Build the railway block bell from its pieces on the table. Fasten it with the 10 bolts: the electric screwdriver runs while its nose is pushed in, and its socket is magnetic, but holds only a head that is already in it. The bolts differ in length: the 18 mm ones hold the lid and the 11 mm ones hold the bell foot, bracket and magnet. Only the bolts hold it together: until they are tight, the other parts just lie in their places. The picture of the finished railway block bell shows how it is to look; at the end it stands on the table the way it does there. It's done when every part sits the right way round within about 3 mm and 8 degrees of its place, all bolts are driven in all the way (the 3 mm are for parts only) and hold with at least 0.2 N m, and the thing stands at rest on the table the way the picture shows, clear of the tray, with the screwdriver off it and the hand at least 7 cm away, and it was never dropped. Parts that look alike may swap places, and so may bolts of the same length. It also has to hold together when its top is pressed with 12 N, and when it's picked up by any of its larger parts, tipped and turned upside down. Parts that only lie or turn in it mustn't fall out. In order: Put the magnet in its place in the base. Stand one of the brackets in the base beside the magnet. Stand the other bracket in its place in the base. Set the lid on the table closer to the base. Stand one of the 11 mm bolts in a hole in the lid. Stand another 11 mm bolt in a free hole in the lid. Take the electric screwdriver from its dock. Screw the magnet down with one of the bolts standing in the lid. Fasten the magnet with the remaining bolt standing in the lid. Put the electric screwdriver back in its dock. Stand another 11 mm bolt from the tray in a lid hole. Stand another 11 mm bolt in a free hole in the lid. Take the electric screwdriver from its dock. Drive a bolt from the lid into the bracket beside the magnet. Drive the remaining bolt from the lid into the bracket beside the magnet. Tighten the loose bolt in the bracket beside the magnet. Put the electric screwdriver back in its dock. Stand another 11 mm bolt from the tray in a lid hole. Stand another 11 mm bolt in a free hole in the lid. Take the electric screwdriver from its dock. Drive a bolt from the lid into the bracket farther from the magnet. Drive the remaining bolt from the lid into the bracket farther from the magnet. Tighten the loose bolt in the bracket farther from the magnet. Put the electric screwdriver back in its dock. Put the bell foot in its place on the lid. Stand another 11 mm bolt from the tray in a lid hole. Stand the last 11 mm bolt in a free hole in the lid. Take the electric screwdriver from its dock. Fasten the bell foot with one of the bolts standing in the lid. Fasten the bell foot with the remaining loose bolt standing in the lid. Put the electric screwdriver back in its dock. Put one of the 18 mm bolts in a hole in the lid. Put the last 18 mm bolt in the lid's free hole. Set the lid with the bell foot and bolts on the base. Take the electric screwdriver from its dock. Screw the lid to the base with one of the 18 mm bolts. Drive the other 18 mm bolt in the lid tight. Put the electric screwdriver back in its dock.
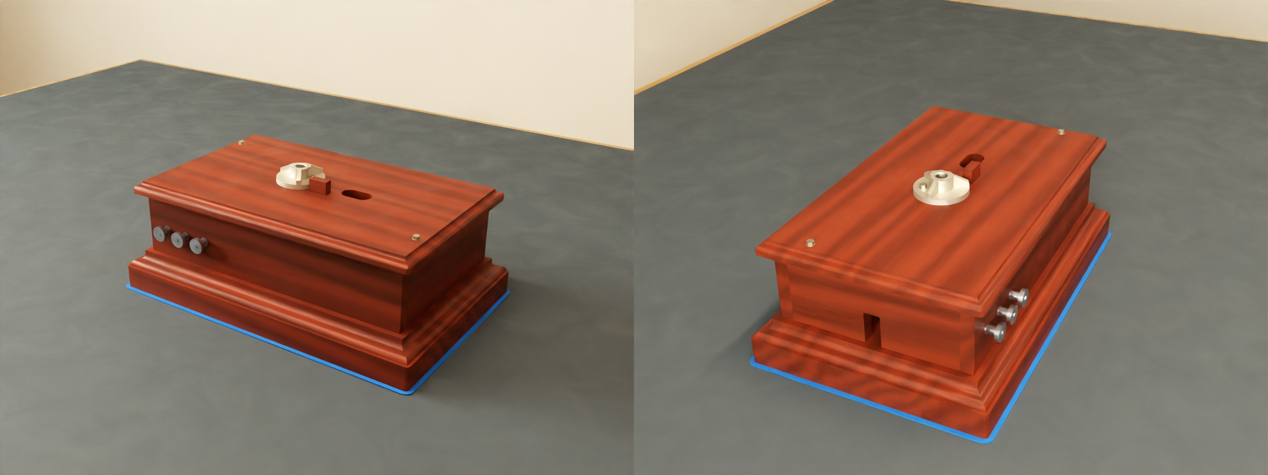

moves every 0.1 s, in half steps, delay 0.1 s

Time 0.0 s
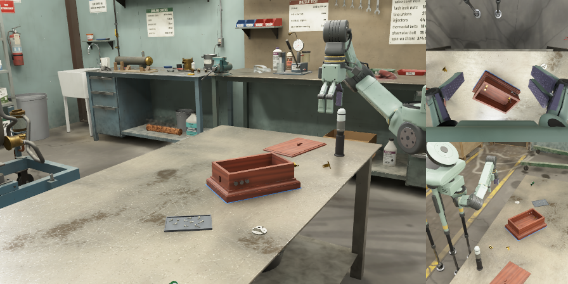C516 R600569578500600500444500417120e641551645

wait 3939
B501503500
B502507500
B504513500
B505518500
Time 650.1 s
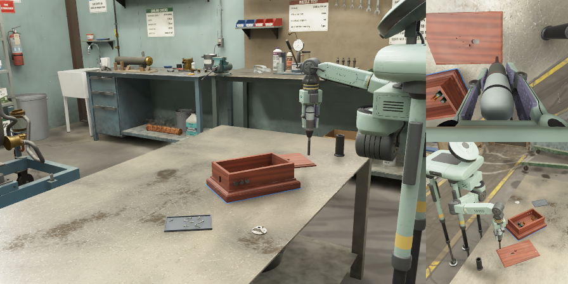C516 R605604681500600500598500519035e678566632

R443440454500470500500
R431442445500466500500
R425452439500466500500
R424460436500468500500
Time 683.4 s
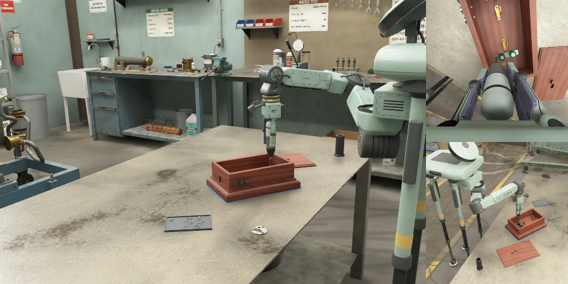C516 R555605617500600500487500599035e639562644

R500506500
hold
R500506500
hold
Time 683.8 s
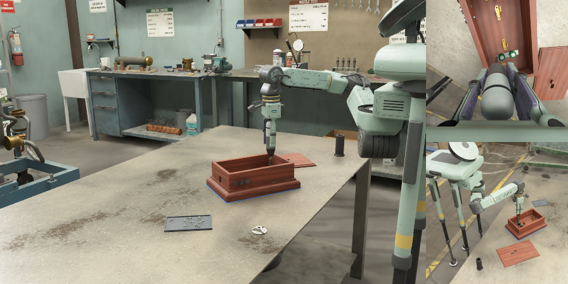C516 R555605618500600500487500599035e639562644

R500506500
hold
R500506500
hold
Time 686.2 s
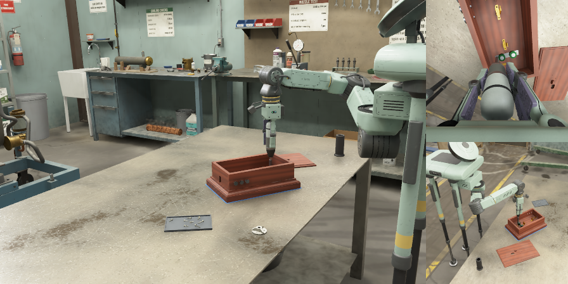C516 R555606618500600500487500599035e639563644

hold
R500506500
hold
hold
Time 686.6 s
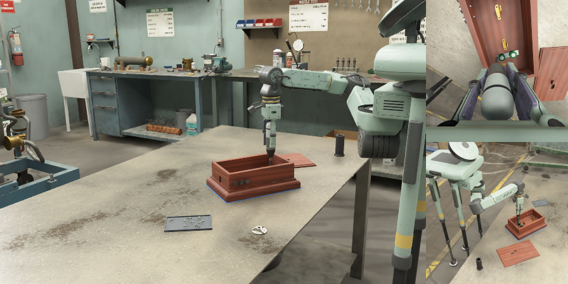C516 R555606618500600500487500599035e639563645

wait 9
R500506500
hold
hold
hold
hold
hold
R500502500
R500498500
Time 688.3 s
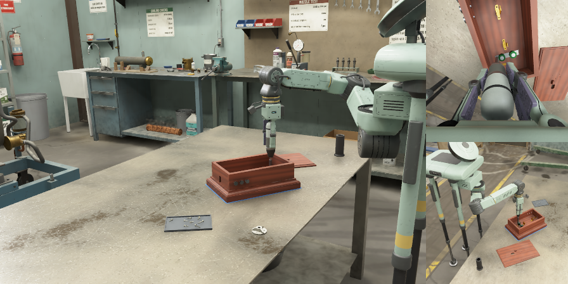C516 R555606618500600500487500599035e639563645

R500492500
R500482500
R500468500
R502452501
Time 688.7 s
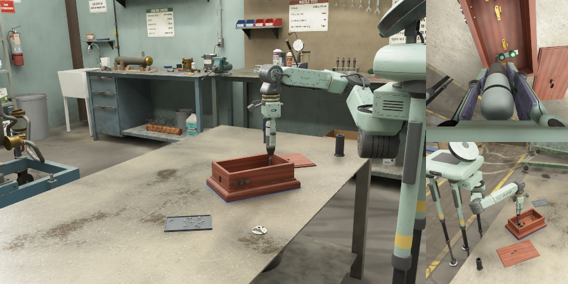C516 R555603618500600500487500599035e639562644

R504442501500502500500
R511438511500508500500
R521438523500514500500
R540454541500520500500
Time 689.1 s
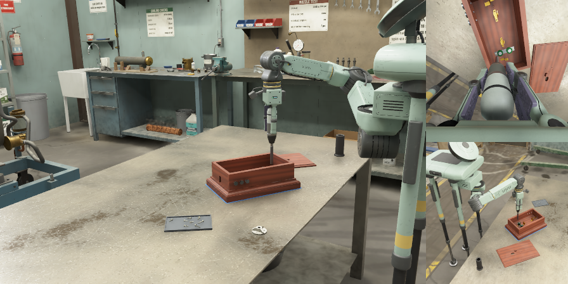C516 R556591619500600500491500600035e639557642

R557472558500528500500
R567484566500530500500
R570490568500528500500
R573494571501526498500
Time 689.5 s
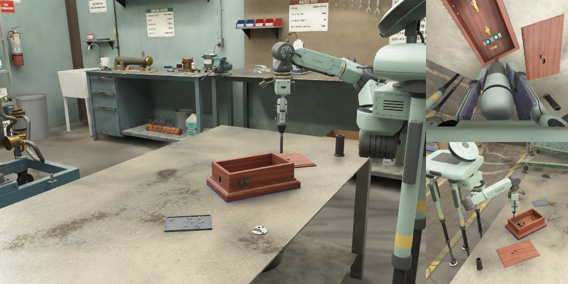C516 R569586632500600500511500599035e652555640

R576496574501526498500e570502475
R576496574500526500500e570484463
R578494575500526500500
R579494573501524498500
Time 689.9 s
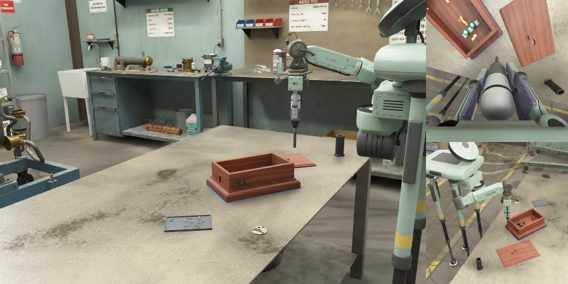C516 R585585648500600500530501595035e667556634

R577496573501524498500
R576496574501524498500
R578496575502524501500
R576496574502524501500e528496479
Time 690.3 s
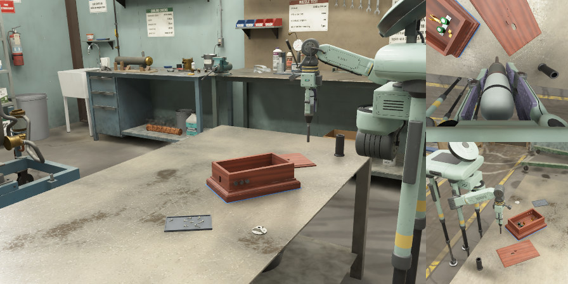C516 R602584664500600499547501588035e677558630

R577498577501524498500e521478474
R574498574501524498500
R573498571503524499500e509492488
R574500574502524501500
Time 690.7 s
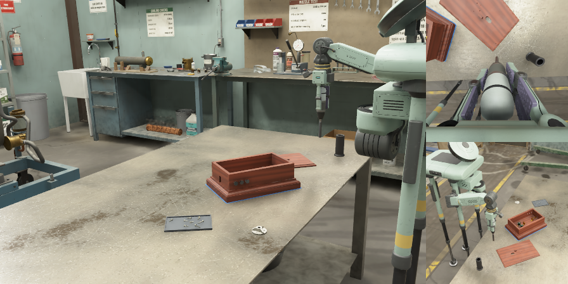C516 R619584680500600499562501578035e682556625

R573500573502524501500
R573500573501526498500
R574500576501528498500
R568502569503528499500
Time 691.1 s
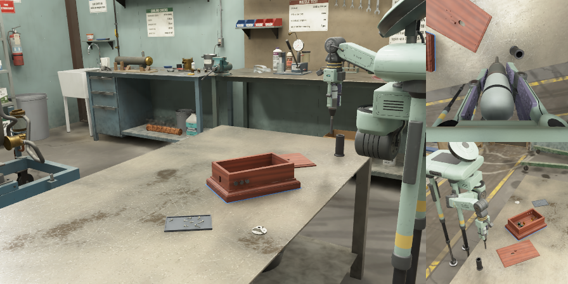C516 R635585696500600499576501565035e681556626

R563504565503530499500
R547508550501526498500
R528514532501518498500
R514516518503510499500
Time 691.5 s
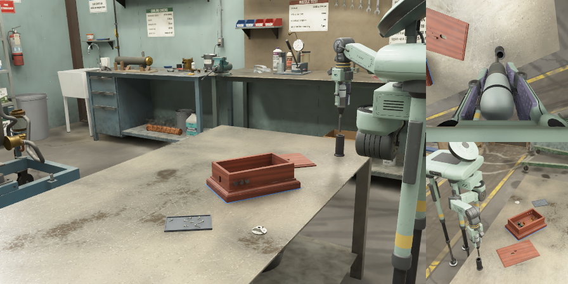C516 R648587709500600499588501548035e677557629

R502518505
R498530499
R498546499
R500560500
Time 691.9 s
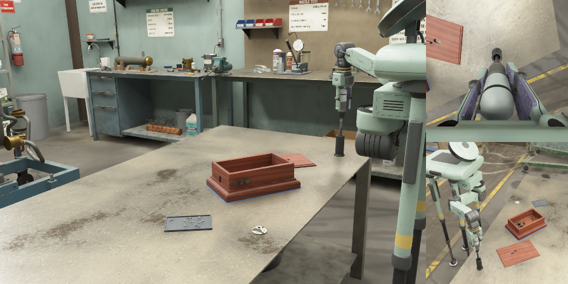C516 R649595710500600500589500546035e679561630

R499564502
R497564501500502500500
R498560499
R498546499
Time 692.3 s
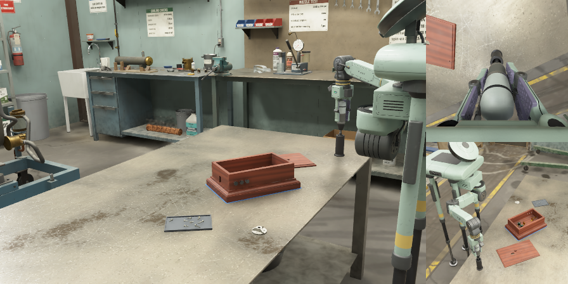C516 R648607710500600500589500545035e682566629

R500530500
R500516500
R501508498
hold
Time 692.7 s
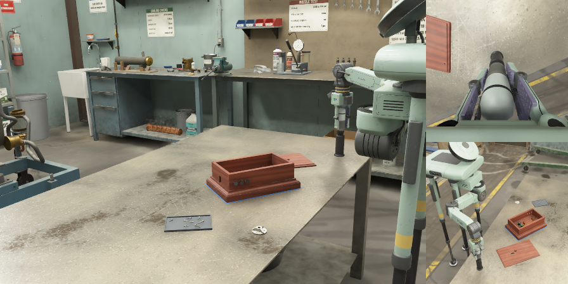C516 R648614710500600500589500545035e684571629

R500500500
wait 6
R500500500500500500522
hold
hold
hold
hold
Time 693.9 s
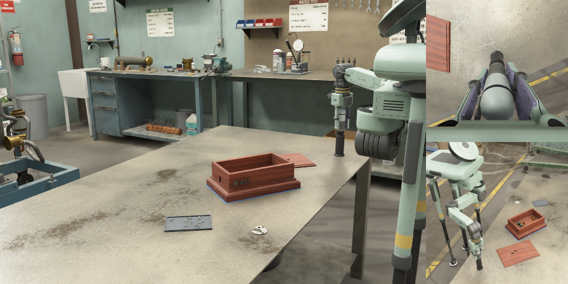C516 R648614710500600500589500545035e684571629

hold
hold
hold
hold
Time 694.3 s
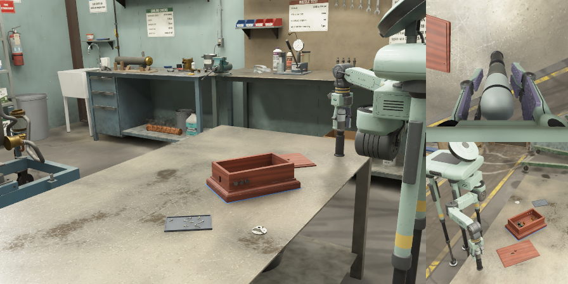C516 R648614710500600500589500545058e684571629

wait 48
R500498500
R500494500
R500482500
R498468499
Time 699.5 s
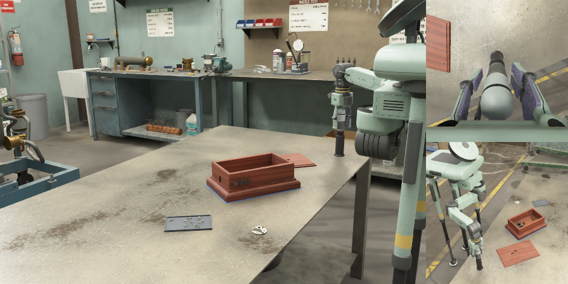C516 R648614710500600500589500545058e684570629

R498454499
R500442500
R502434501
R500428500500498500500
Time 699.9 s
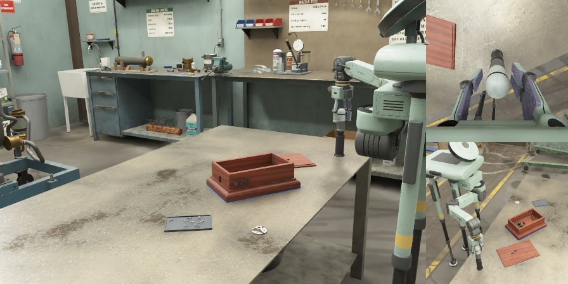C516 R648605710500600500589500545058e682566629

R494430493500490500503
R483432483500476500500
R467440470500460500495
R452454453500444500500
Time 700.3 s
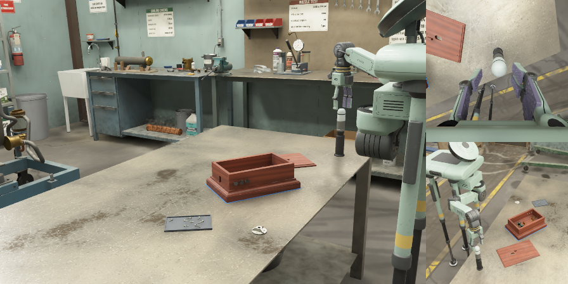C516 R647589709500600500585500553061e678559629

R440468438500436500491
R432482431498436499500
R427490427498440499500
R423496423497442501500
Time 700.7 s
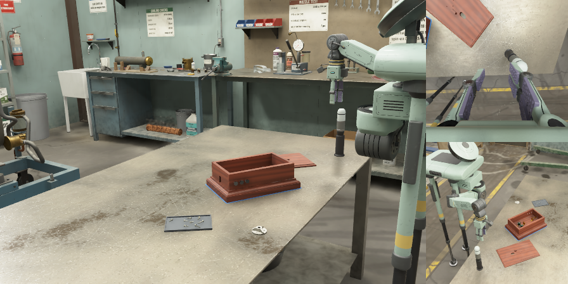C516 R635582696501600500554499584049e680555626

R424500424497446501495
R424504426497448501500
R425508428499452502500
R424512426499452502500
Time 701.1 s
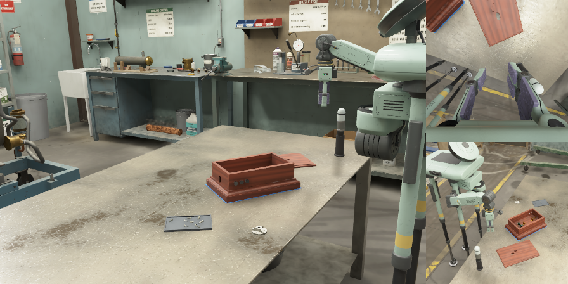C516 R618581680501600500516500599044e681556626

R426512426497454501495
R422512425497454501500
R421514427497454501500
R419516426498454499500
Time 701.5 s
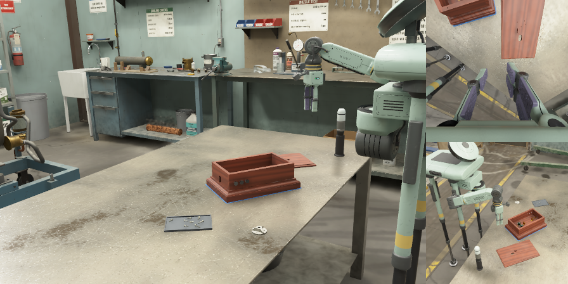C516 R602584664500600501480499598039e677557629

R418516430498454499495
R418516434499456502500
R418518436499458502500
R416520433497458501500
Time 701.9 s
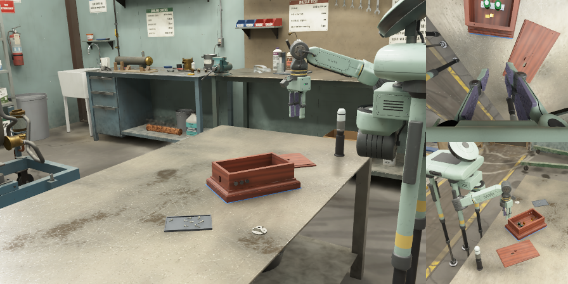C516 R584587648501600501448500586034e667558635

R418520434497458501496
R418520434499458502500
R421522433500458500500
R422522429500456500500
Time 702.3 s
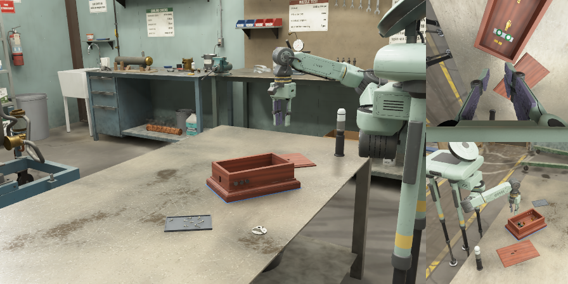C516 R566591634501600500424500565030e652559641

R426524424499456502495
R433524423499458502500
R434526421499458502500
R433526418499458502500
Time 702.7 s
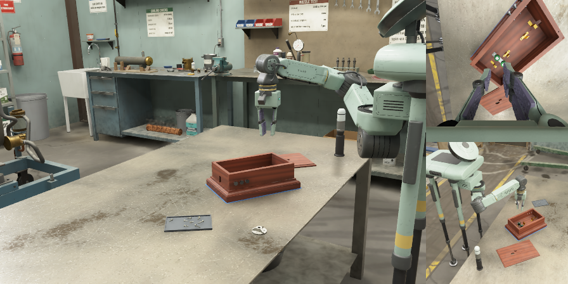C516 R551596618501600500407501537025e633560644

R433526418499458502496
R434526421499456502500
R434526421500456500500
R431526422500458500497
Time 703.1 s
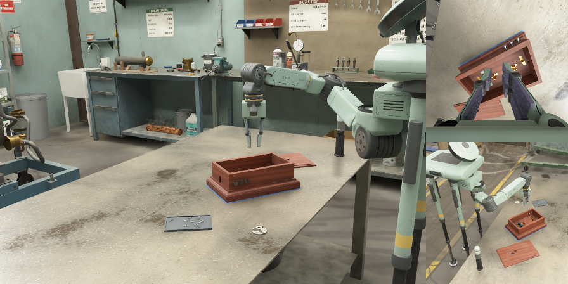C516 R536602600500600500400500505021e613562643

R430528421499456502495
R429532428499456502500
R430532430499456502500
R428532431499456502500
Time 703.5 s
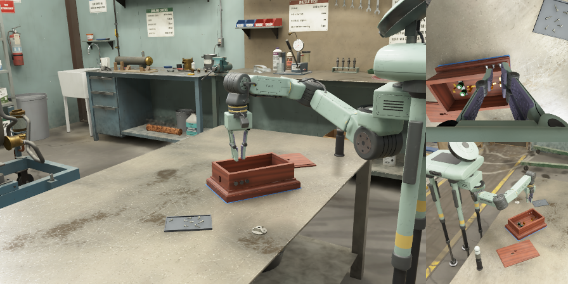C516 R521608583501600501404501473016e592565636

R428532431499456502496
R427534429499454502500
R428536431499452502500
R428538431499450502500
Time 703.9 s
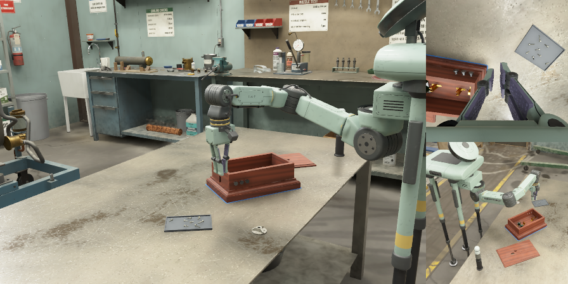C516 R506615568501600500418501442012e574569625

R428542431499450502500
R428546431499446502500
R433548435499444502500
R436554437499440502500
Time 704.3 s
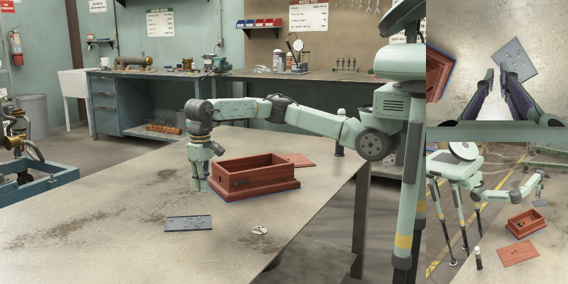C516 R489626551501600500451501413012e555577606

R444558446499442502500
R455558461499450504500
R470554473499462504500
R480546486501474503500
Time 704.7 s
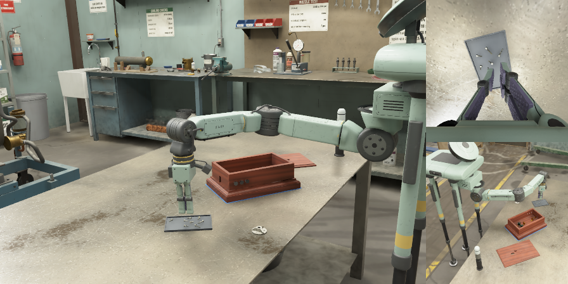C516 R479637541501600500486500401012e549582596

R490534494501488503500
R496518500499496502500
R499508502
hold
